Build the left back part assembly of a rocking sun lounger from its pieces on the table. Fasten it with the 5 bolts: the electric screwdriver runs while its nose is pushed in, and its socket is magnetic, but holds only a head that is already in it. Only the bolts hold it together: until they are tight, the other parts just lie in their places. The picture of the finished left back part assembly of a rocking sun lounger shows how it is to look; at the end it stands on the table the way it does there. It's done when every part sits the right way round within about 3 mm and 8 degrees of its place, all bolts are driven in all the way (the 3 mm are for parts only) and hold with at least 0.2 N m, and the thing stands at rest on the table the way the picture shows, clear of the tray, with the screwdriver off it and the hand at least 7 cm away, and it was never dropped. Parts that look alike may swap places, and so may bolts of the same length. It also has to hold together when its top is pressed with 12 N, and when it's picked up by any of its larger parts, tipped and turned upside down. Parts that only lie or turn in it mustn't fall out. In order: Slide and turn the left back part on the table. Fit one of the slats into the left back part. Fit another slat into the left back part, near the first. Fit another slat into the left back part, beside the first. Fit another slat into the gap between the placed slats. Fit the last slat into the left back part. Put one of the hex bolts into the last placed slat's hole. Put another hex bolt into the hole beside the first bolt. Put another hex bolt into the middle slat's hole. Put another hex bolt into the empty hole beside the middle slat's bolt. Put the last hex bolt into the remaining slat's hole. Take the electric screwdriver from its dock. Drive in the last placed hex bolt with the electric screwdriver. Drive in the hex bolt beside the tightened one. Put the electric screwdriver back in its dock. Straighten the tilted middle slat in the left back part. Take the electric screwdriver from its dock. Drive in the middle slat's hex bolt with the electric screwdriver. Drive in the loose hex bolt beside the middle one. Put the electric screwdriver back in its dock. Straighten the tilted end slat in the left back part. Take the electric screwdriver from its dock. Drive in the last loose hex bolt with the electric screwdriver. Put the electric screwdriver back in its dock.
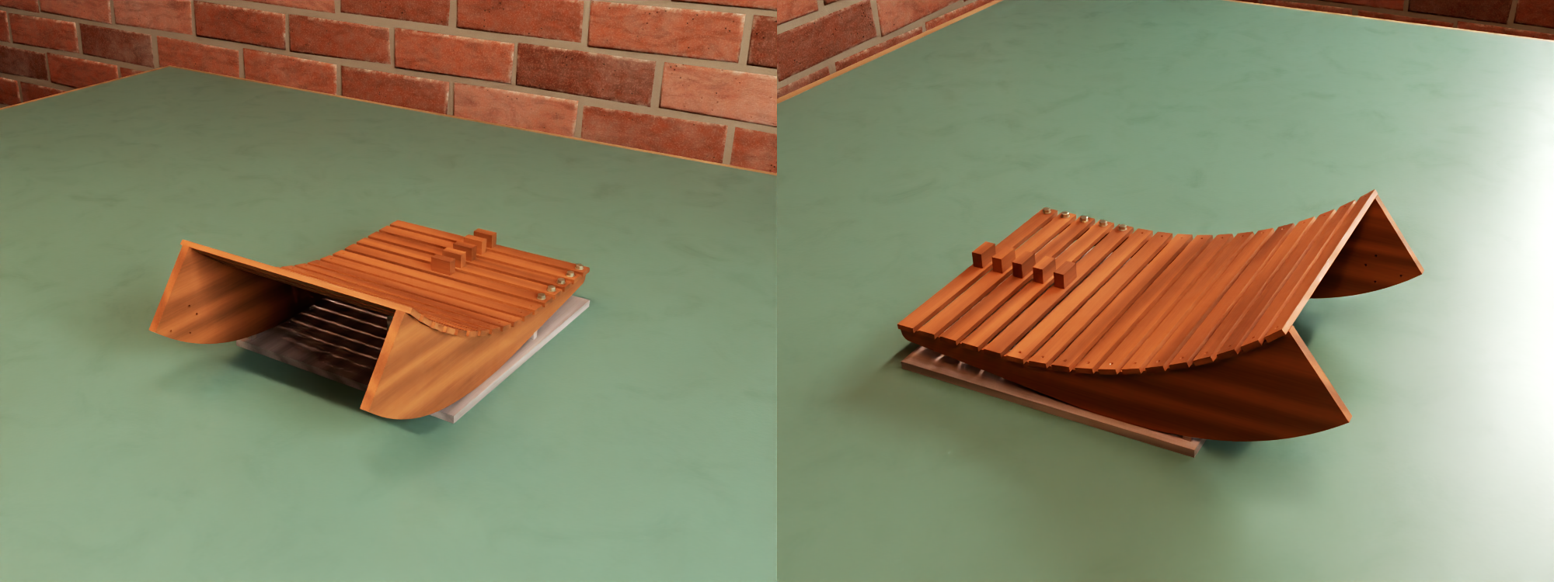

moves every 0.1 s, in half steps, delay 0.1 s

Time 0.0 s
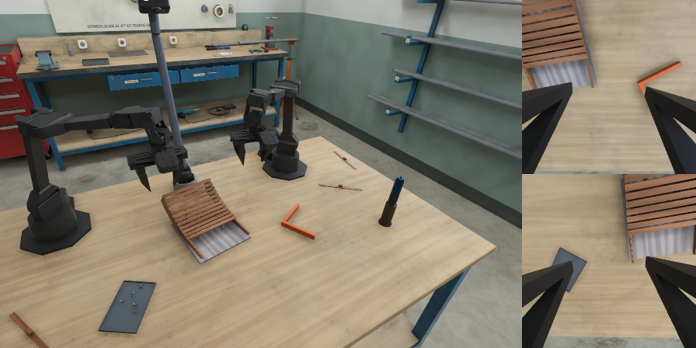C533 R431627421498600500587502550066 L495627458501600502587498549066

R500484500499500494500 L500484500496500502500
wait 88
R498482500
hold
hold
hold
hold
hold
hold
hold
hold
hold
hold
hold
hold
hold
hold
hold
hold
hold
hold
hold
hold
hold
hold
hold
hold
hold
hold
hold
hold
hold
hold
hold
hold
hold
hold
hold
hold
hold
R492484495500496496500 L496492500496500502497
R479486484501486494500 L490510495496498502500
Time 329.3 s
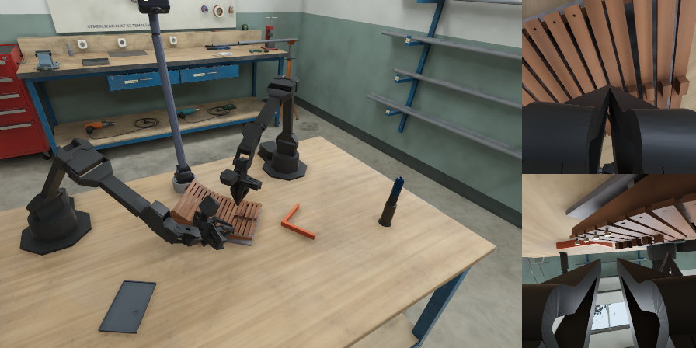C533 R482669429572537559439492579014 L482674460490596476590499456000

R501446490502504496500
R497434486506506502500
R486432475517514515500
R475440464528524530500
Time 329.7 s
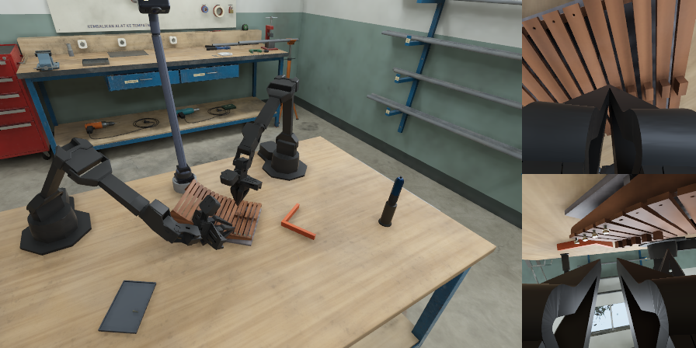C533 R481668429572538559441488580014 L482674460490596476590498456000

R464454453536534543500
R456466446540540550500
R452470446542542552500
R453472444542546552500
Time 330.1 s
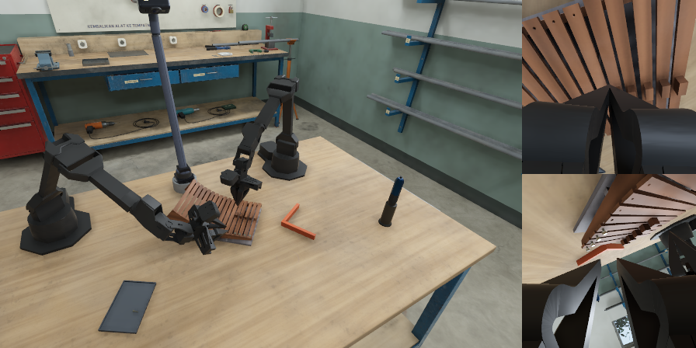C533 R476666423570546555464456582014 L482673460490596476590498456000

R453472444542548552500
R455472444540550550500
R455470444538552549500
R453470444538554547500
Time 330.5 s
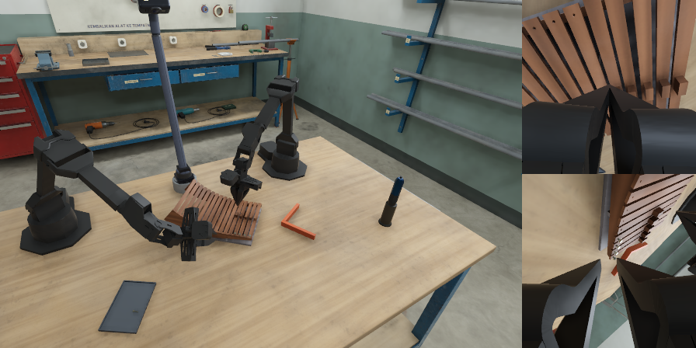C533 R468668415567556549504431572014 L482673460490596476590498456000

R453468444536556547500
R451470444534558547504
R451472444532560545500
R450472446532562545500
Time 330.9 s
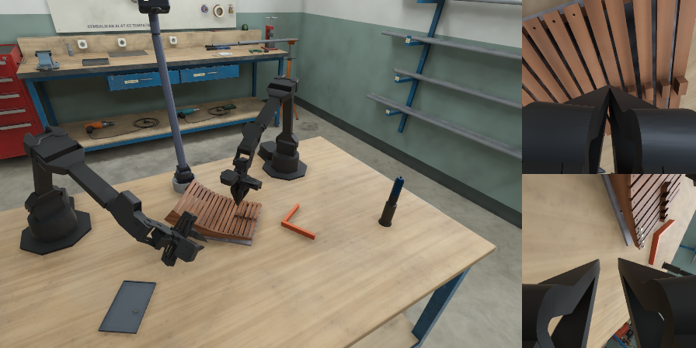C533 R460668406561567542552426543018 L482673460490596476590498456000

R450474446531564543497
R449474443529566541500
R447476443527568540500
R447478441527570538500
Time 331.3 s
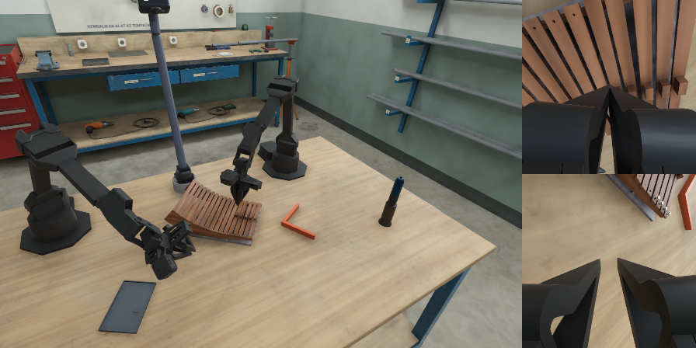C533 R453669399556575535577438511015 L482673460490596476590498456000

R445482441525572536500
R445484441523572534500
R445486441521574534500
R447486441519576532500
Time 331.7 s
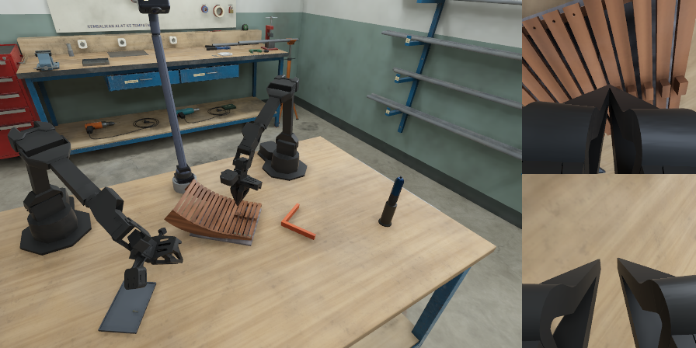C533 R443671390548584525585463463015 L482673460490596475590498456000

R447486441518578530500
R447486441516578527500
R449486443514580525500
R449486443512582523500
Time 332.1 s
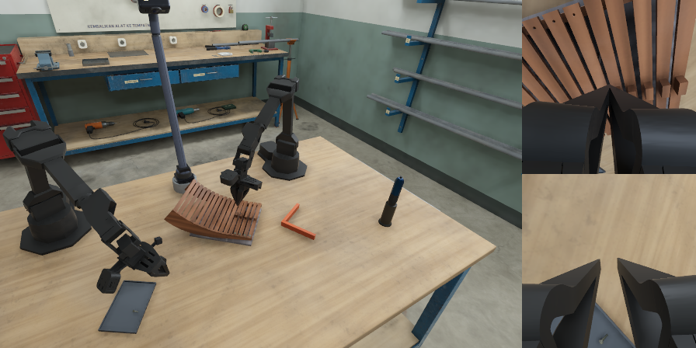C533 R435674382539590516565485426015 L482673460490596475590498456000

R449484443512582521500
R449482443510584519500
R449480441509584517500
R449480441507586517500
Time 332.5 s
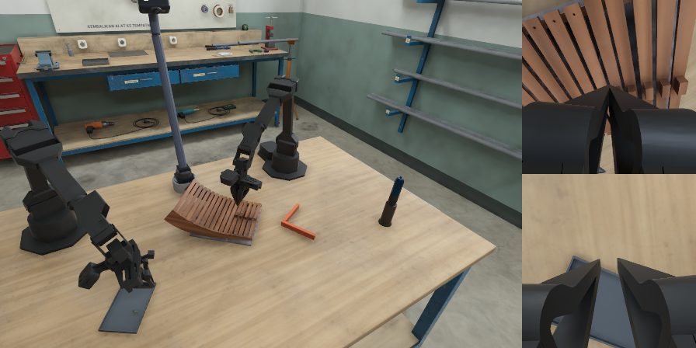C533 R429675375532594509531498405015 L482673460490596475590498456000

R449482443505584514500
R450484446503580512500
R462500455501562508500
R473520468499542506500
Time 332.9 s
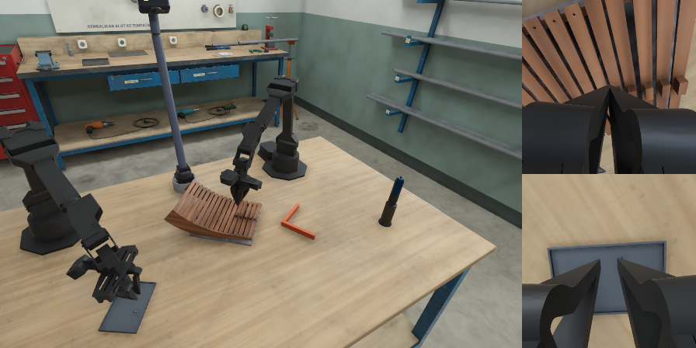C533 R421677367524597501485504401015 L482673460490596475590498456000

R486524481
hold
R497506494
hold
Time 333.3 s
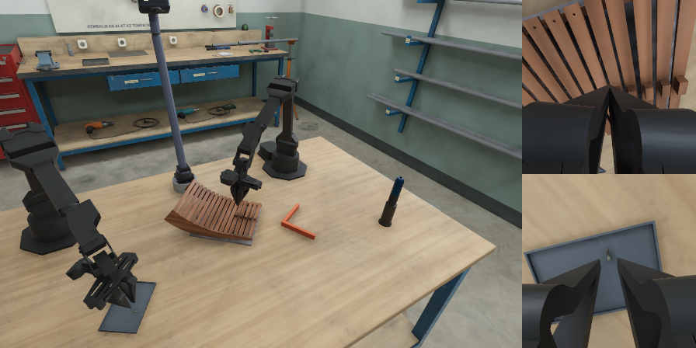C533 R418681365521598498473504404015 L482673460490596475590498456000

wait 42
R501492494
hold
hold
hold
hold
hold
hold
hold
hold
R501498494498498498500 L496490496
R502506494498490498500 L500510496498500502500
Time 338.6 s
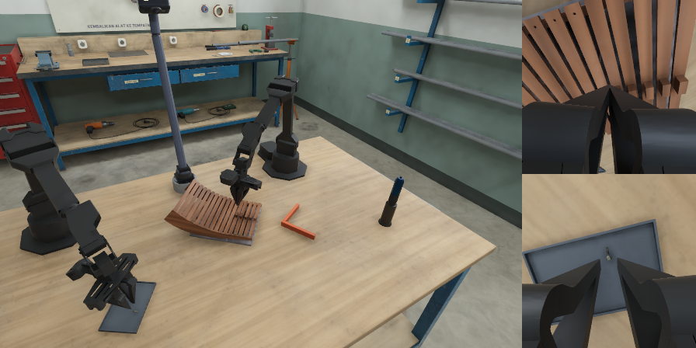C533 R418681365521598498473504404015 L482673460490596475590498456000

R502514494498482496500 L504524498500500500500
R501516492498482496500 L506532501
R499514492498486496500 L506526501
R499510492 L502516498500502500500
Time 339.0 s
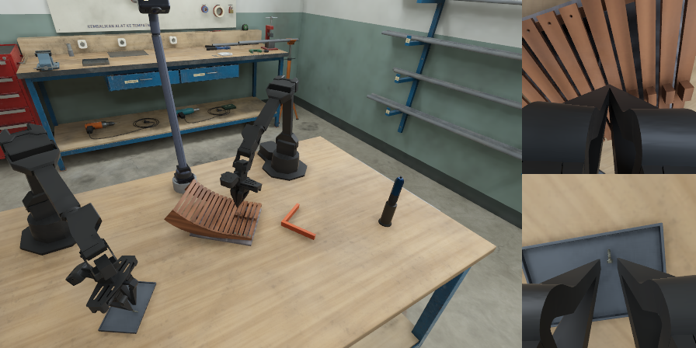C533 R419684365522598500482504402015 L482677461490597476590498456000

R499508494 L502510498
R499506494 L502508500
R499504494 L504506500500500500500
R497502494500500500500
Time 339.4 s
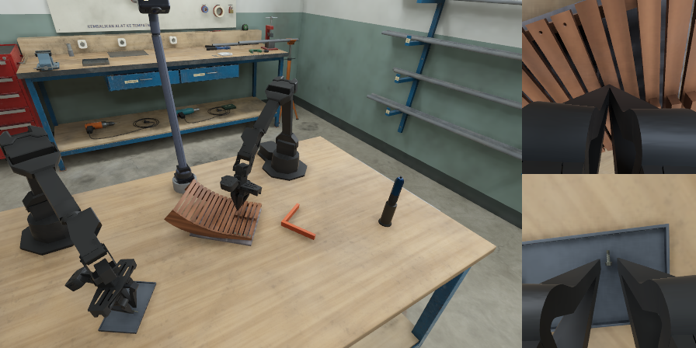C533 R419686365523597500484504401015 L482680461490597477589498455000

R497500494 L502498498
L500496496
L500494496498498502500
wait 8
R501492494498502498500
R505480490496500496500
R509474489494500496485
R509472489
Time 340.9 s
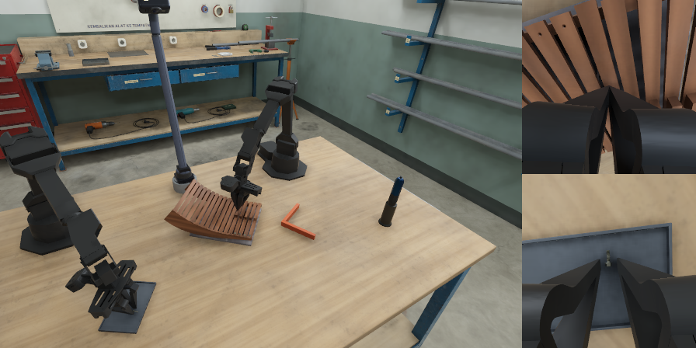C533 R418687365522597500484504401015 L482680461490597476589498455000

hold
hold
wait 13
R511456489
R511436489495500494500
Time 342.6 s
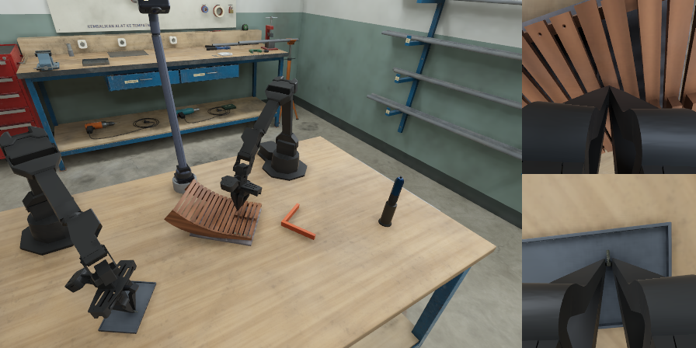C533 R418687365522598500484504401006 L482680461490597476589498455000

R518414498493488491500
R529398509491470487500
R540414523491448483500
R551440538492430481500
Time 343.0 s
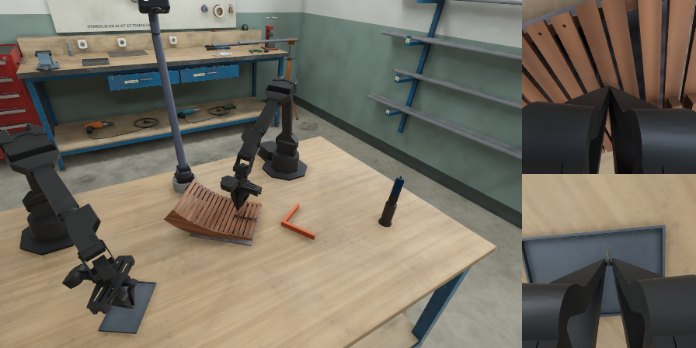C533 R418682365522598502489504401006 L482680461490597476589498455000

R558458547490420479500
R560462549488416475500
R562462549488416473500
R562462547486416471500
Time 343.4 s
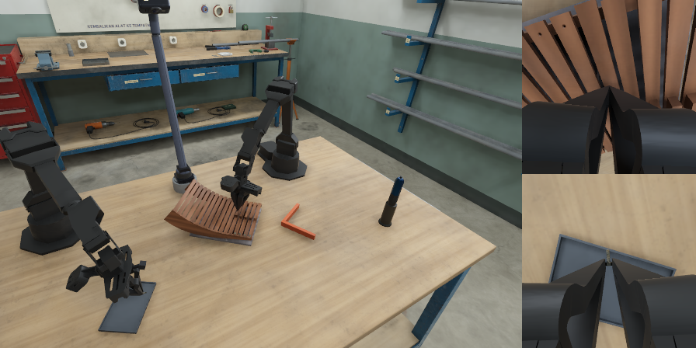C533 R424677372527596510531501405006 L482680461490597476589498455000

R564462548487418469500
R564464550485418467500
R564466552485418465500
R564466552485420463500
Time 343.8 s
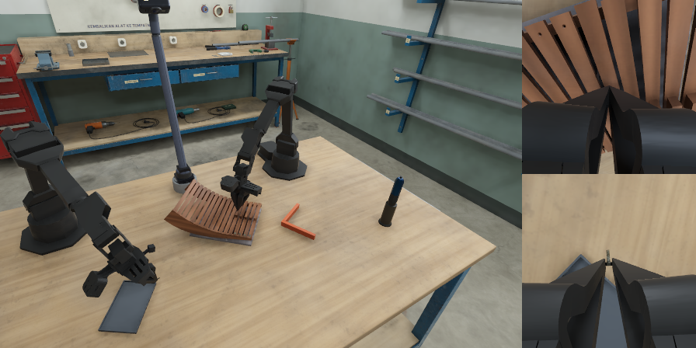C533 R433674381535591520574486434006 L482680461490597476589498455000

R564466552483422460500
R562464549484424456500
R562464549482424454500
R560464549480426452500
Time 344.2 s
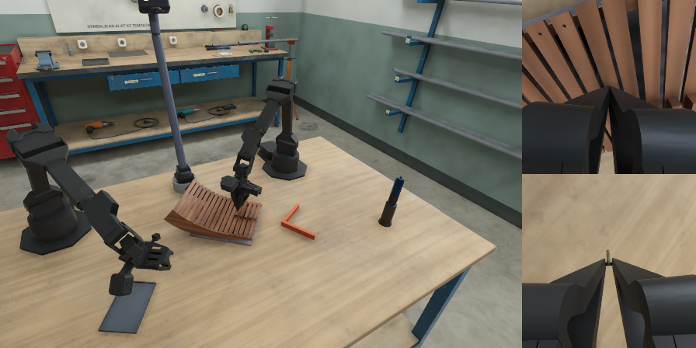C533 R440672390542586530590466473006 L482680461490597476589498455000

R562464549478428450500
R562464551478428448500
R562466551476430448500
R560468551476432446500
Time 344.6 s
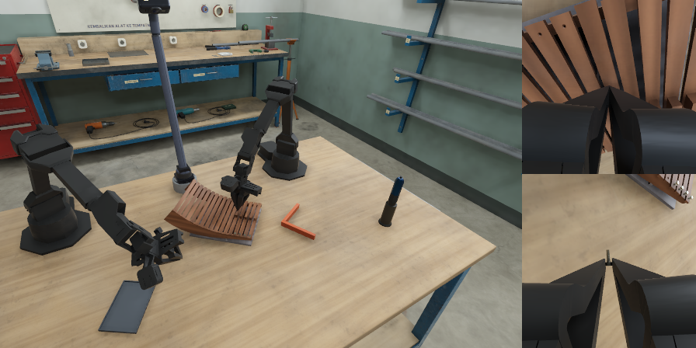C533 R448669398548578540581443515006 L482680461490597476589498455000

R560468551475434444500
R560470553473436440500
R560472553473438440500
R560474553471440437500
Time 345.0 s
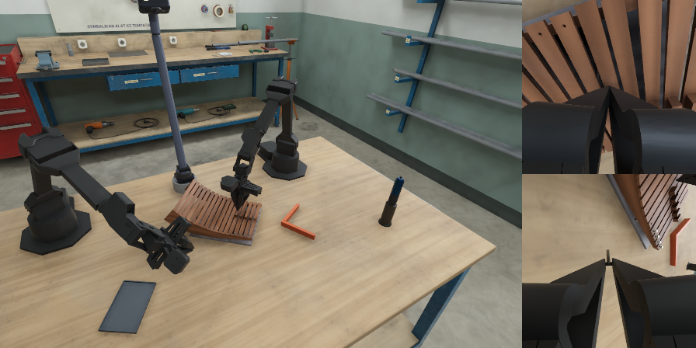C533 R454668404552571548555429545006 L482680461490597476589498455000

R560472553471444435500
R560472553470444433500
R558470553470446433500
R558470553468448431500
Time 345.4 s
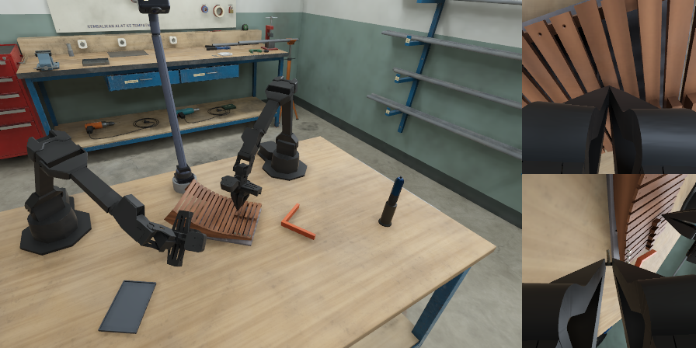C533 R462667414556560557505428570006 L482680461490597476590498455000

R556468553466450431500
R558468551466454429500
R558466551466456427500
R556464553466456427500
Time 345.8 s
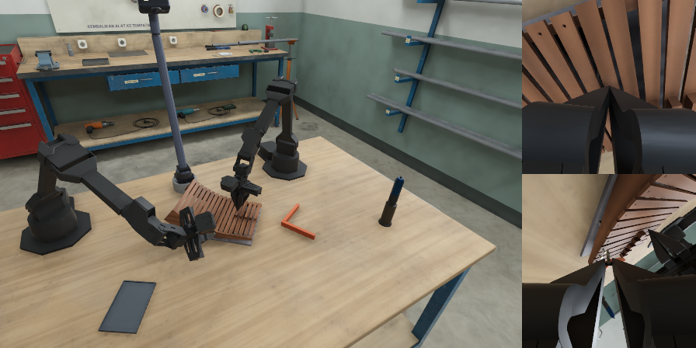C533 R469666421559550564461448576006 L482680461490597476590498455000

R556464553464460427500
R554464551466464429500
R544484544475472444500
R530506531485482465500
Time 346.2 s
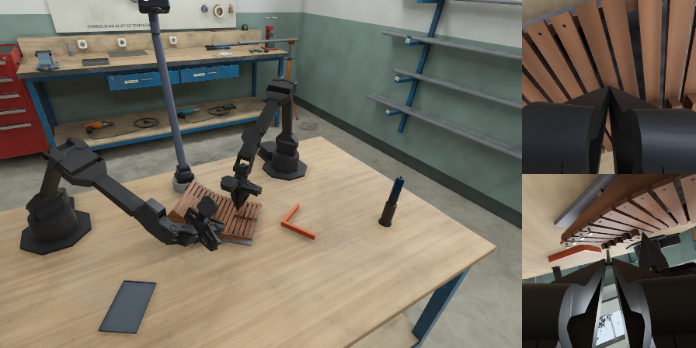C533 R476665428561541568433479572006 L482680461490597476590498455000

R519510518
R511500507
hold
R510478503499500492500
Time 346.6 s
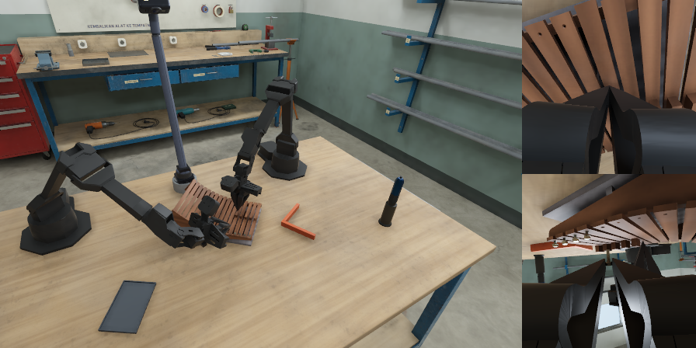C533 R478669432560537571426492567006 L482680461490597476590498455000

R510476503
hold
hold
hold
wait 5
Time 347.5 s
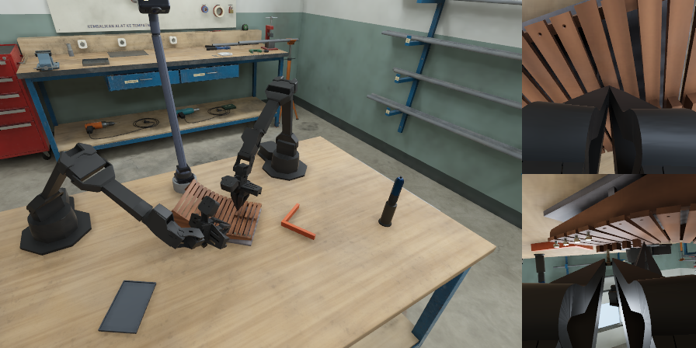C533 R478669432561537570426493567006 L482680461490597476590498455000

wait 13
R506486499
R505500492499502494500
R503508490
R503508488
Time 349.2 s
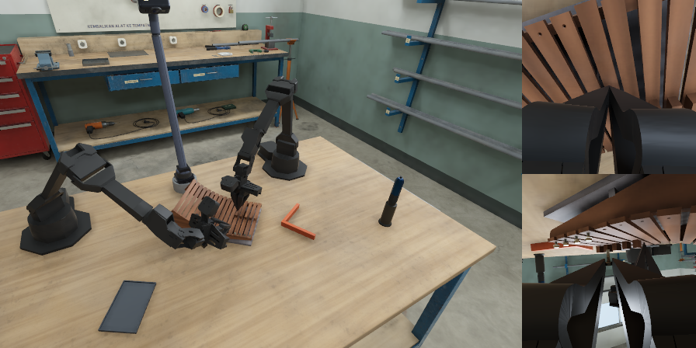C533 R478670432561537570426493567006 L482680461490597476590498455000

R501504490
R503498490
hold
R503492492
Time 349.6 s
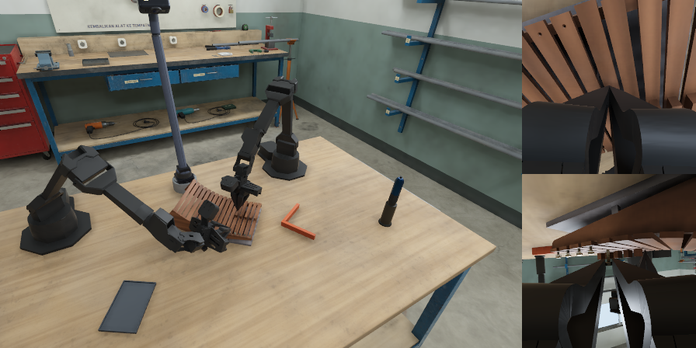C533 R478673431561537570426494567006 L482680461490597476590498455000

R503492492
R503492492
R503494492
R503494492
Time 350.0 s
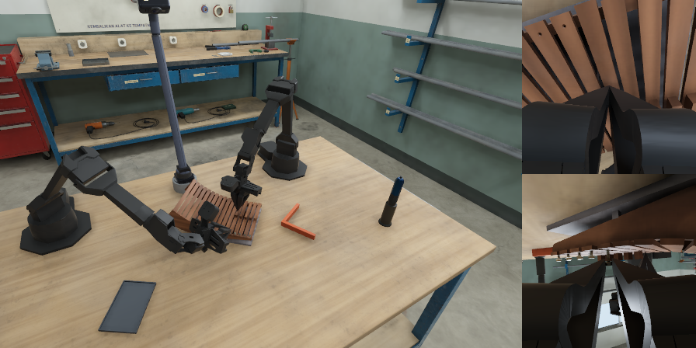C533 R478674431561537570426494567006 L482680461490597476590498455000

R501494492
R501494492498502498500
hold
hold
hold
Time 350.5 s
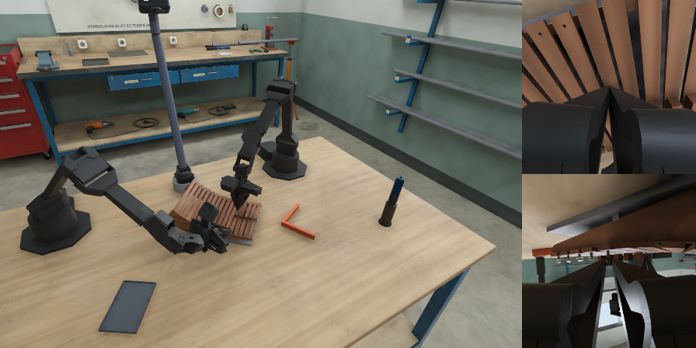C533 R478674431561536570427494568006 L482680461490597476590499455000

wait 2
R502486496
R506476502499500494500
R508472505
hold
R507470507
hold
R508476505
R504484500501500494500
R504486498500500496500
R504488498
hold
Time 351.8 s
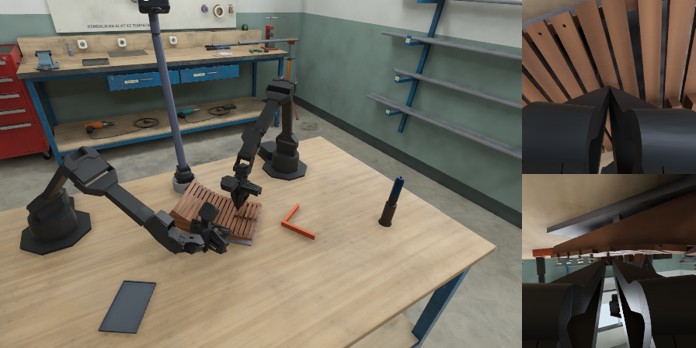C533 R479675431562537570427495568006 L482680461490597476590498455000

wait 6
R504482498 L498484496498500502500
R504480494 L491464491494500503500
R507478493 L491448489492500505500
R507478491 L495436484492498505500
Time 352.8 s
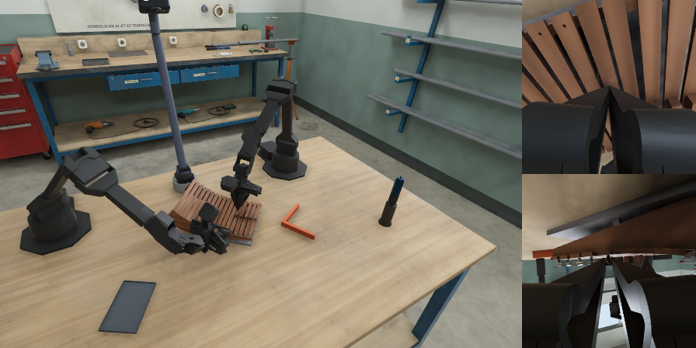C533 R478675431561537570426494568006 L483680461490597477590498455000

R507478489 L498432478490496505500
R509478487 L498444480
R509480487 L500456482
R509482487
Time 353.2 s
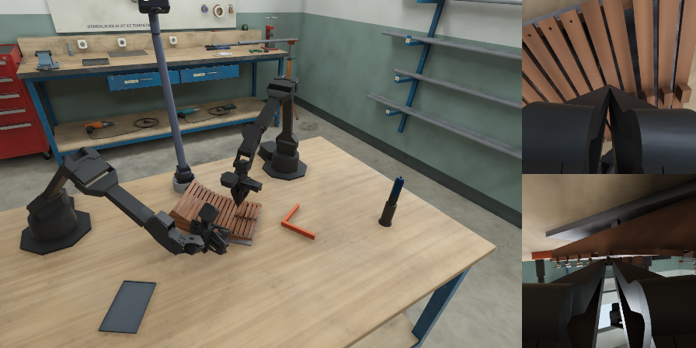C533 R478676431561537570426494567006 L483675461490597476590498456000

R507486489
R503492488498502496500
R503494490
R501494490498502498500
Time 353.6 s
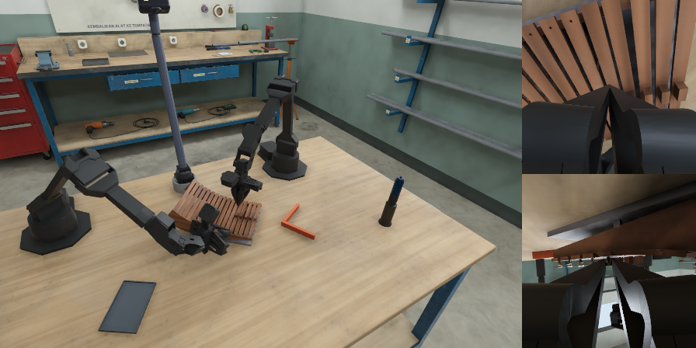C533 R479676431561536570426494567006 L483675461491597476590498456000

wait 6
R503486492498502496500
R505478492499502494515
R505478492499500494508
hold
R504476494
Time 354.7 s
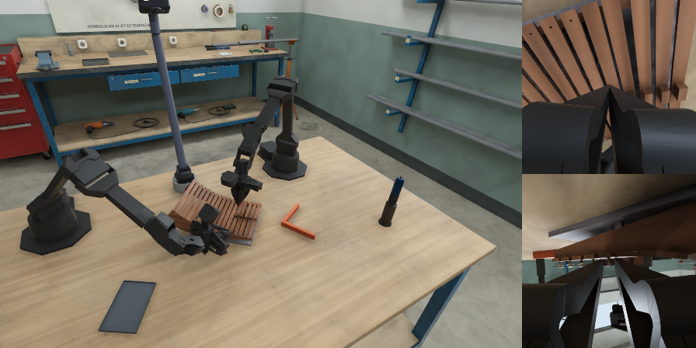C533 R479676431561536570426495567014 L483675461490597476590498456000

R505474492
R503458490
R501436488499502494500
R499420486
R497408484
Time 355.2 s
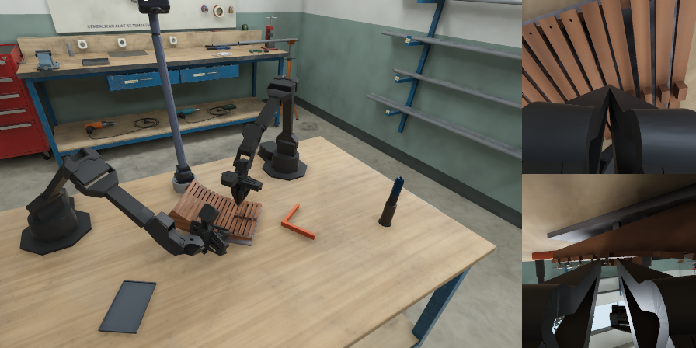C533 R478675431561537570426493567014 L483675461490597476590498456000

R497418486
hold
hold
hold
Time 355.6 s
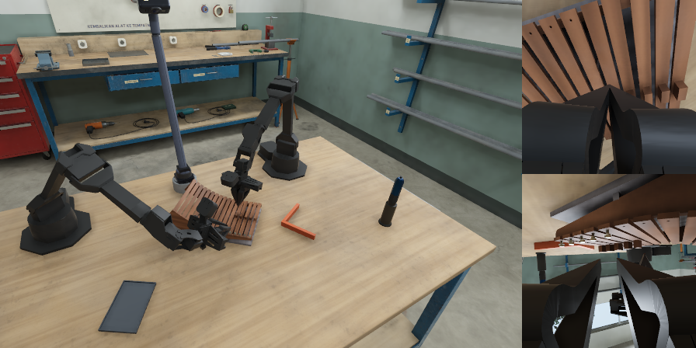C533 R477669430561537570426494567014 L483675461490597476590498456000

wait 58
R504458494
hold
hold
hold
hold
hold
hold
hold
hold
hold
hold
hold
hold
hold
hold
hold
hold
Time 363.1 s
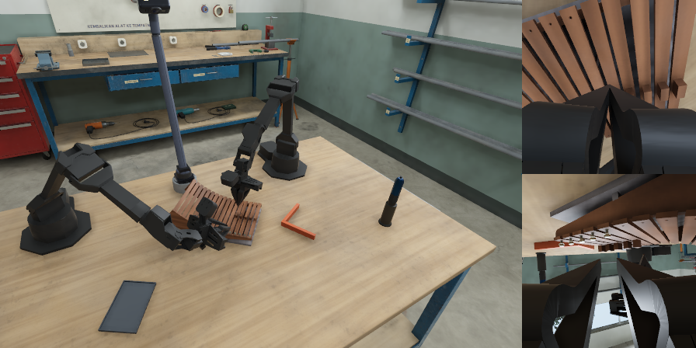C533 R477669430561537570426494567014 L483674460490596475590498456000

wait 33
R506448502499502494500 L501460488
R507438511498506500503 L507446491494496505500
R513436531495520512500 L537430493496486506500
R517444558490534525493 L573422492498474504500
